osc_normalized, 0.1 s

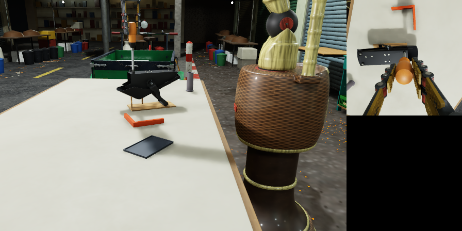R 677 4 363, -1 0 -100, 91 41 0, 36. Base. Camera 456 1288 400, 3 -95 -31, -100 -3 1

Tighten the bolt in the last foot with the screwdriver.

[0.002, 0.000, -0.005, 0.000, 0.000, 0.000, 0.69, 0.000, 0.000, 0.000]
